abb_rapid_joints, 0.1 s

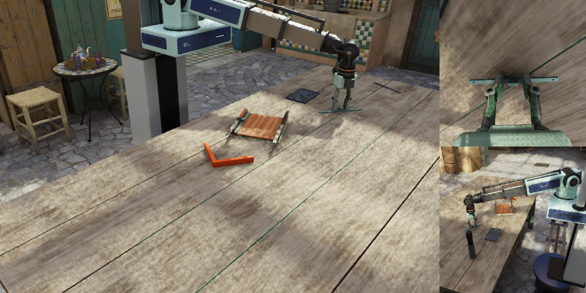R joints -21 77 135 135 0 -77 58, 716 251 21, 0 0 -100, 61 80 0, 36. Torso joints 680. Base. Camera 1288 -1081 610, -59 63 -50, 73 68 0
MoveAbsJ [-20.7,77.3,135.4,135.4,-0.2,-77.3,58.0], vmax, fine, tool0;
g_MoveTo 36.3;
Set_torso [680.0];
Set_base [0.0,0.0,0.0];

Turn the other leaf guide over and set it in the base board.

g_MoveTo 0.2;
